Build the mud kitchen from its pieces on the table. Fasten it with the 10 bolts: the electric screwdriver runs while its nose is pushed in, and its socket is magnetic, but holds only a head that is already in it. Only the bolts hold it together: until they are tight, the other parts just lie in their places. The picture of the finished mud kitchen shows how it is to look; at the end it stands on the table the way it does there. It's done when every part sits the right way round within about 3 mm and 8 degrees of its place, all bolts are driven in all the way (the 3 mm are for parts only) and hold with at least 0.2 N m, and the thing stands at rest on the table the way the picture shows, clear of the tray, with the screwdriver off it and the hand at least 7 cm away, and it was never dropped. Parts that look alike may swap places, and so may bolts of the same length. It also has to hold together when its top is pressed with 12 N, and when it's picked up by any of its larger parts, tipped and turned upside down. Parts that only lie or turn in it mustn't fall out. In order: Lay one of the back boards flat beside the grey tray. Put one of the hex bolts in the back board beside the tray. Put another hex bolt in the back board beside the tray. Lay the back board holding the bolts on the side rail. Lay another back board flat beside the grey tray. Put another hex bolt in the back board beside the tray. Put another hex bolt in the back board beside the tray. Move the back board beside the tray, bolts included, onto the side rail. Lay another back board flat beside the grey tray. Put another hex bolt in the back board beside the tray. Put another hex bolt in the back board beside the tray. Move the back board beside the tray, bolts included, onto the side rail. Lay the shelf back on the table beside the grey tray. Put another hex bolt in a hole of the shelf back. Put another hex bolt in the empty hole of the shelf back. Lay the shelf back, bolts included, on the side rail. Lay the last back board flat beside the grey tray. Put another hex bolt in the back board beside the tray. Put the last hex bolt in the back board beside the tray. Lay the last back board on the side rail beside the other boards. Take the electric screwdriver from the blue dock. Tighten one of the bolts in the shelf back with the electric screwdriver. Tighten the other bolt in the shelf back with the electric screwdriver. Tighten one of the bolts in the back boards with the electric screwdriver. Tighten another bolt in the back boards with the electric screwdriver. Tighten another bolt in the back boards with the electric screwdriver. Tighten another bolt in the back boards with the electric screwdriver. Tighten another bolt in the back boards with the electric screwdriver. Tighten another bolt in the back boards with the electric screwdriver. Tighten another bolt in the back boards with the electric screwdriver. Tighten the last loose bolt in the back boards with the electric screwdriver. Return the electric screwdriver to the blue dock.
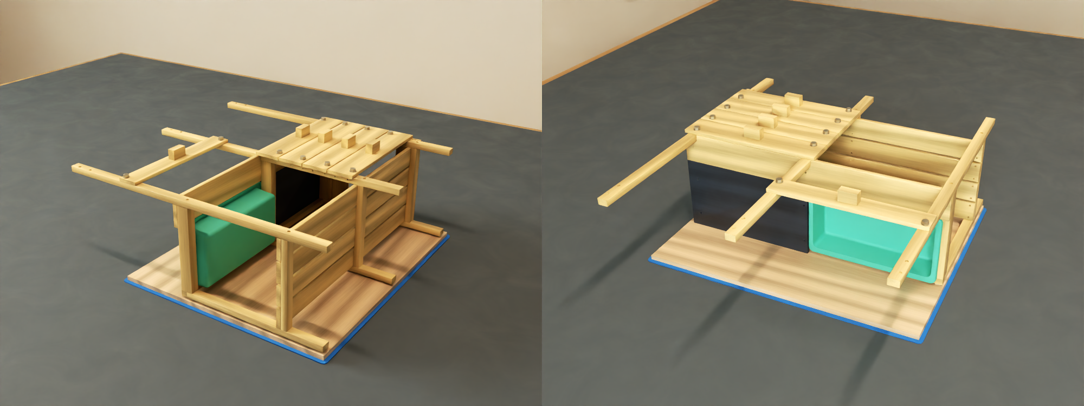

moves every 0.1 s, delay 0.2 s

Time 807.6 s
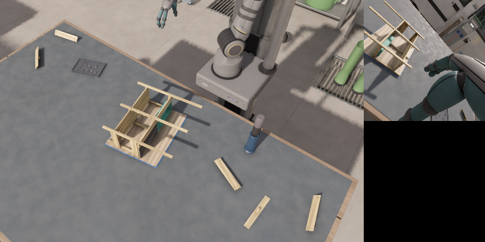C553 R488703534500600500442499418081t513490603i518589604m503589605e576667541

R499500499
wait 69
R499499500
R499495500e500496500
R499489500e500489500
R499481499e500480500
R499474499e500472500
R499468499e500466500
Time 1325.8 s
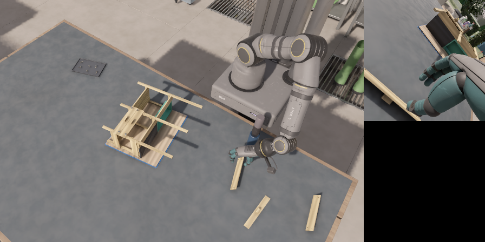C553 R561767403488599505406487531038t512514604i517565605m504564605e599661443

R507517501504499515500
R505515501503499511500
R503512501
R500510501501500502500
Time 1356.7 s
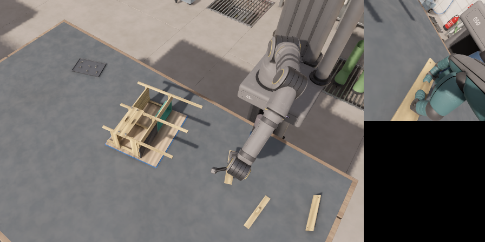C553 R553770399499600499519501598006t515526590i515553591m505538553e588681426

R500441501
R500441499
R499447499
R499458499
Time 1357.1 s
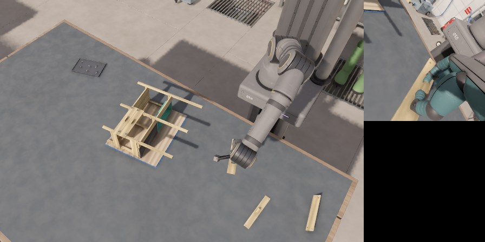C553 R553751399499600499519501598006t515526590i515553591m505538553e590669431

R499474499
R500488499
R500496500
Rt500505498
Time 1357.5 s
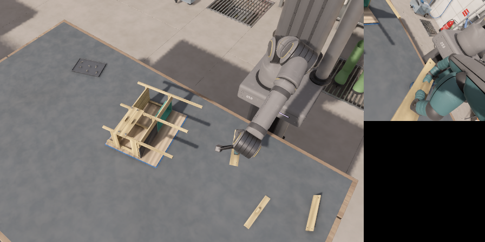C553 R553734398499600500519500598006t515526590i515553591m505538553e591663434

hold
hold
B500499500
B500494500
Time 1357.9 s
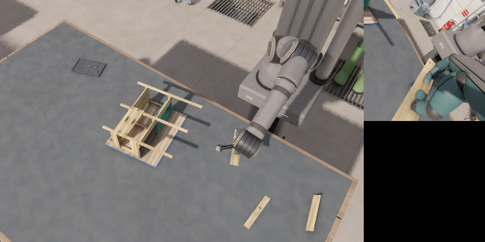C553 R553734398499600500519500598006t515526590i515553591m505538553e591663434

B500487500
B500479500
Rt500504499 B500472500
B499465500
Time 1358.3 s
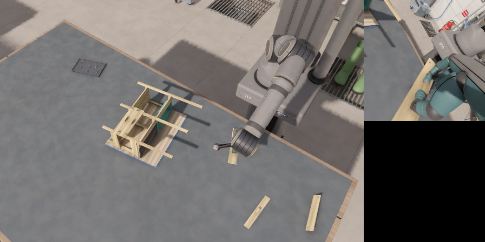C553 R550734400499600500519500598006t515526590i515553591m505538553e589663436

B499459500
Rt500505498 B499453501
B500447501
B500442500
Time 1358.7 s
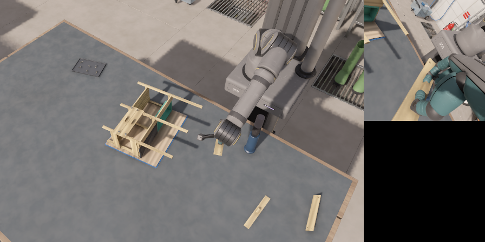C553 R538734409499600500519500598006t515526590i515553591m505538553e577663444

B499438500
B499434500
B499431500
B499428501
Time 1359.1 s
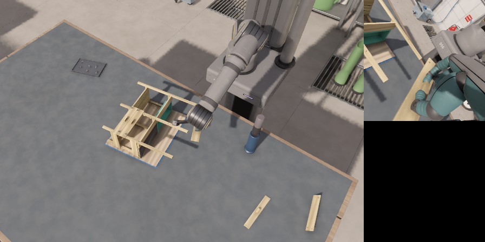C553 R517734423499600500519500598006t514526590i515553591m505538553e558663458

B499427501
B499426500
B499426500
B499427500
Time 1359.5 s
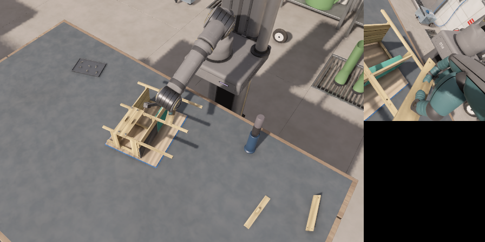C553 R492734441499600500519500598006t514526590i515553591m505538553e533663475

B499429501
B500431501
B500433500
R499500500 B499437500
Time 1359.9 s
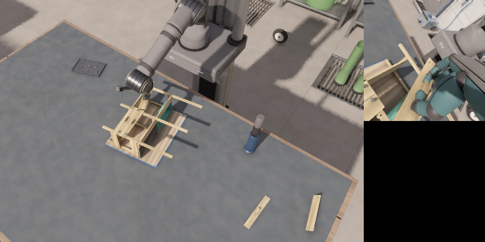C553 R470734457499600500519500598006t514526590i515553591m505538553e508663493

B499442500
B499447500
B500452500
B500458501
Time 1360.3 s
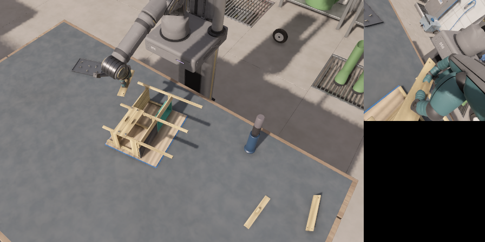C553 R445734474500600500519500598006t514526590i515553591m505538553e486663508

B500465501
B499472500
B499479500
B500486500
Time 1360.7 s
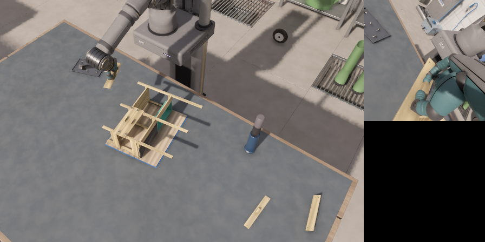C553 R433734482500600500519500598006t514526590i515553591m505538553e471663518

B500493500
hold
hold
hold
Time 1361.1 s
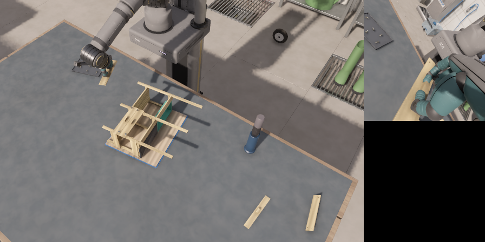C553 R427734486500600500519500598006t514526590i515553591m505538553e465663522

hold
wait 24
R499500501
R495504506500498500500
R489509512500496500500
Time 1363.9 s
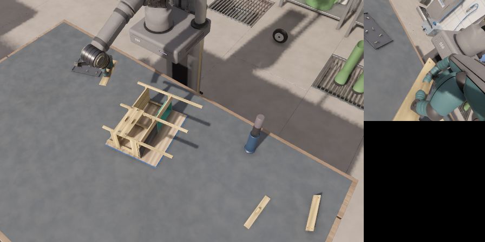C553 R428734486499600500519500598006t514526590i515553591m505538553e465663522

R480516523500493500500
R473521532500491500500
R469524539500490500500
R469524542500489500500
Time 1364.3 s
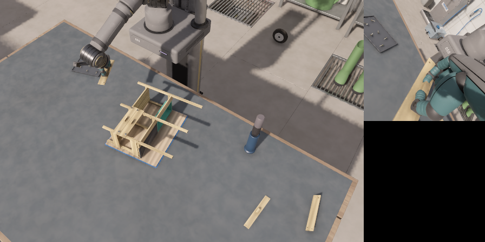C553 R423738491499600500513500599006t514526590i515553591m505538553e465662523

R471523543499488500500
R473523545499488500500
R474521547500488500500
R475520549500488500500t501504499
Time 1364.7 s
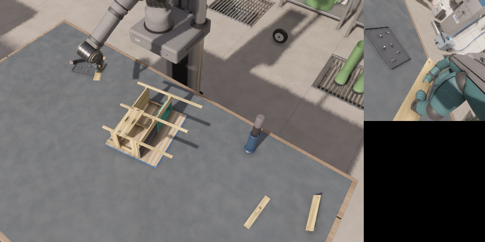C553 R411747506500600499499501600006t514527590i515553591m505538553e463659525

R475520549500488500500
R474521548500488501500
R475522548500487501500
R476522548500487500500t500505498
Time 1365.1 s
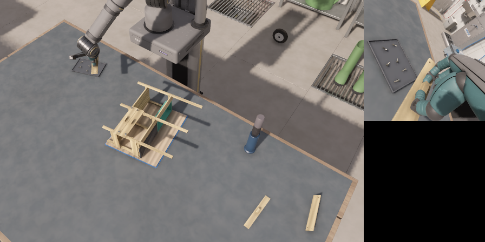C553 R402755524500600499483501599006t515527590i515553591m505538553e460657528

R477520550499487500500
R479518551499487500500
R482516553500487501500
R484515555500487501500
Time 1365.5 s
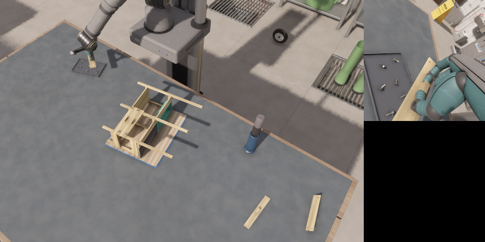C553 R392763542501600498467502595006t514527590i515553591m505538553e454658529

R485514554500486500500
R487513553500486500500
R489515550500487500500
R492516547500488501500
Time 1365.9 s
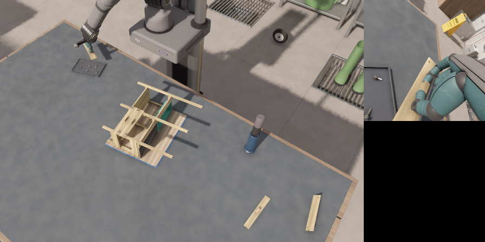C553 R386769561501600498451502587006t514527590i515553591m505538553e448659531

R493515537499491500500
R494512525499493500500
R496508513
hold
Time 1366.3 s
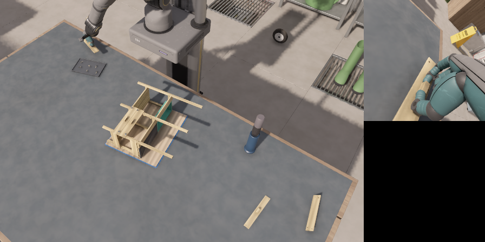C553 R383774576501600498440502580006t514527590i515553591m505538553e439664532

hold
hold
hold
hold
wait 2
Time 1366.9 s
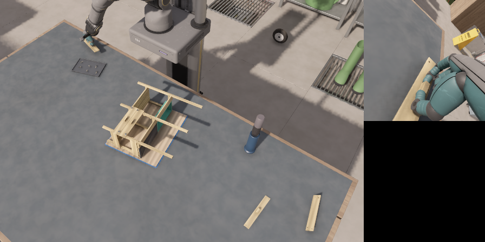C553 R382776579501600498438503578006t514527590i515553591m505538553e437666533

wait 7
R500501501
R501502502501500501500
R503505504
R505506505
R506508507501501500500
R505509506
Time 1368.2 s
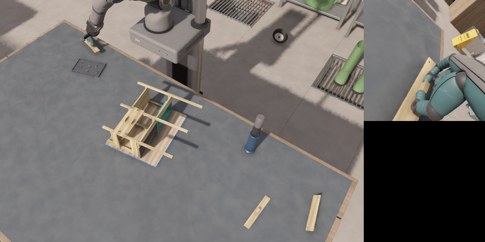C553 R382777580500600498438501578006t514527590i515553591m505538553e437668532

R504509505
R502507503
R501506502
R500505501
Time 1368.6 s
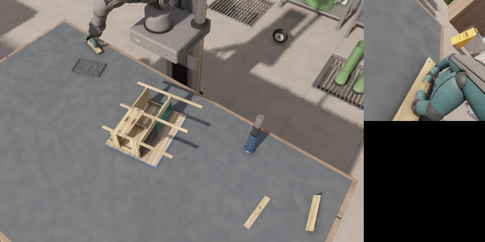C553 R384781582500600499439501579006t514527590i515553591m505538553e436672530

R500504500
hold
R500501499
Rt501504499
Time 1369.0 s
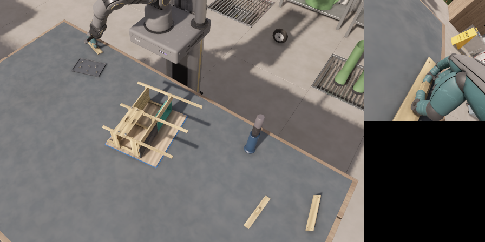C553 R385782583500600499439501579006t514527590i515553591m505538553e435674529

Rt500502499i500498499
Rt500499500i500501500
Rt500499500
Rt500498500i500502500
Rt500498500i500502500
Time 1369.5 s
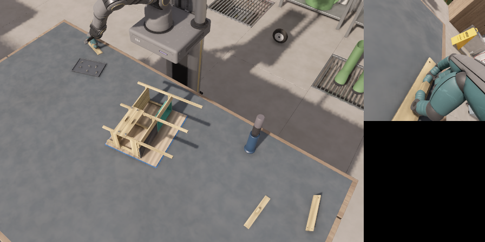C553 R385783583500600499439501579007t514526590i515553591m505538553e435674529

Rt499495500i499505500
Rt499495500m500499504
Rt500496500m500500505
Rm500500506
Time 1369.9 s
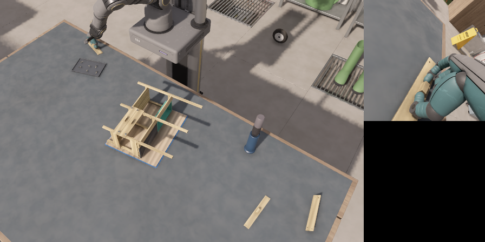C553 R385783583500600499439501579013t514522590i514557591m505538553e435674529

Rm500500505
R499497500m500499504
R499493501m500500503
R500486501m500500502
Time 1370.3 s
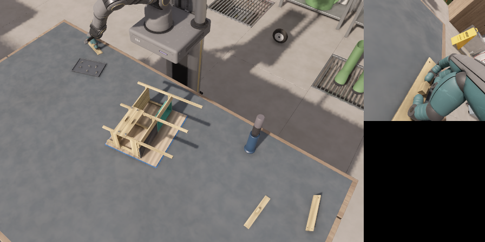C553 R385783583500600499439501579016t514519590i514559591m505537560e435674529

R500482500
R499481499
R499484499
hold
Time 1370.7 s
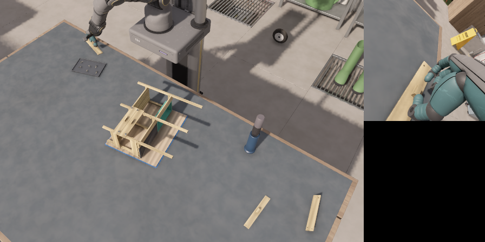C553 R384777583500600499439501579016t514519590i514559591m505537562e437670530

R500496499
hold
hold
hold
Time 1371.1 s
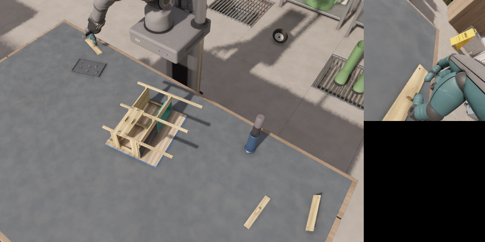C553 R384774583500600499439501579016t514519590i514559591m505537562e438666532

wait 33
R498499500500499500500
R496498499500496500500
R493497497499492500500t500501500i500499500
R490495494498487499500t500504499i500497499m500500498
R487494493497483498500t500506498i501494498m500500497
R485494493496481498500t500508498i501493498
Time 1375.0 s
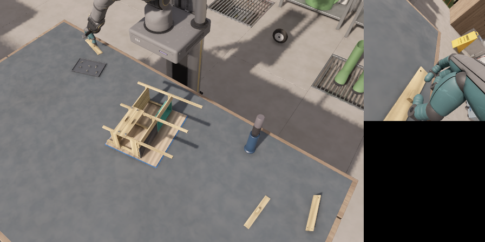C553 R383774582500600499435501576016t514519590i514559591m505537562e438666532

R485494492496481498500t501505499i501496499m500500497e494490516
R487493492496481498500t500497502i499503502m500500503
R489493492497480499500m500500502
R489494492497480499500m500500503
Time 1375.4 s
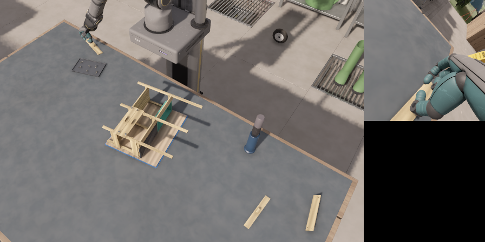C553 R379772580503600496422505562006t514526589i515553589m505537560e436662538

R490495492497480500500t500499501i500501501
R492495490497481500500
R494495490497480500500t500501499i500499499
R495495489497480500500t500501500i500499500
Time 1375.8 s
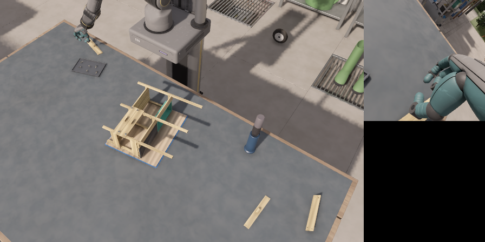C553 R374769576506600493408509537012t514522591i514557592m505537562e434659543

R495495490497480500500t500501499
R495496491497481500500t500504499i500497499m500500499
R496496491497480501500t501506498i501494498m500500497
R498496491497480501500t501508497i502492496
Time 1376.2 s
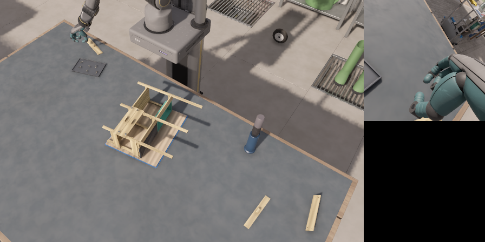C553 R372768573508599491401509512010t514523590i514556592m505537562e433658546

R499496491497480501500t501505498i501495498m500500497e495502504
R500496490497481501500t500496502i499503502m500500502
R501496489497481501500t500495503m500500503
R502497489497481501500
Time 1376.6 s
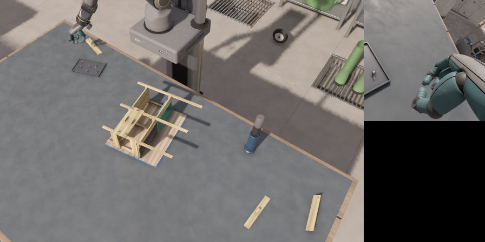C553 R372766569510599490401508487000t515530588i516549588m505537559e431658549

R503498489497480501500i500500501
R503498490497480501500
R504498491498480501500t499501500
R505498491498481501500
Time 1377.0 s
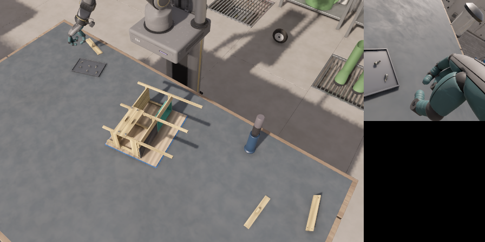C553 R372765565511599489407506463007t515526591i515553592m505537562e429658550

R505498491497481501500t500501500
R505498490497480501500
R505498490497480500500
R505498490498481500500
